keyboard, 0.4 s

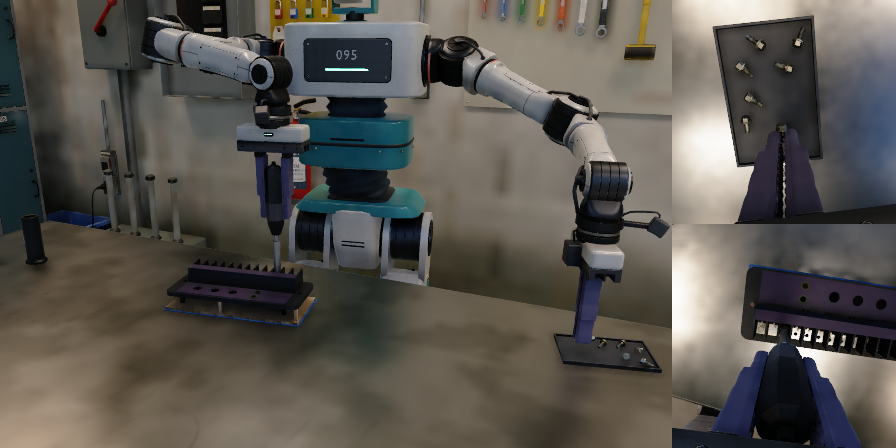R -116 306 1080, 0 100 0, -97 0 25, 33. L 410 458 866, -1 100 -1, -15 -1 -99, 4. Base. Camera 495, 0 29 96, 100 0 0

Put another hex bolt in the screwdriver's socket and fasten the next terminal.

R> f3 x33 L> a64 r15 w31 k5 e25 j7 x3
